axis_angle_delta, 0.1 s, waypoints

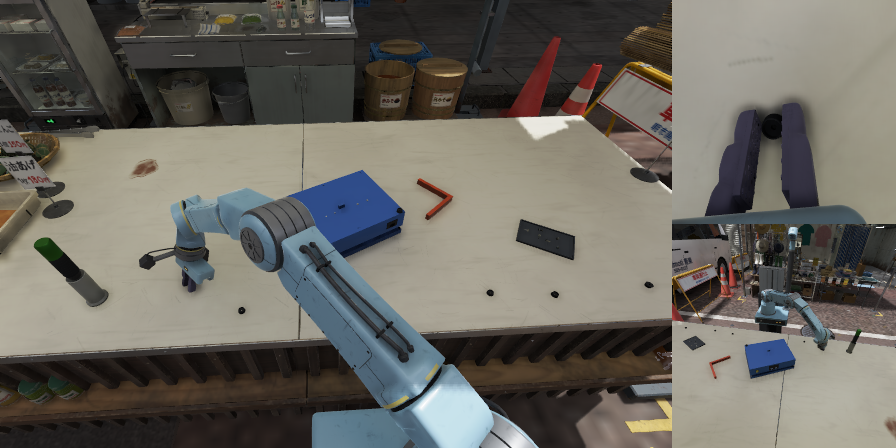R 503 530 15, -29 29 -91, 70 71 0, 16. Base. Camera 20 180 705, 69 -4 -72, -6 -100 0

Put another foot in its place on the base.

position: -0.1 0.0 3.2; rotation: -0.69 -0.73 0.00 9.0; gripper: 1.2
base: 0.0 0.0 0.0
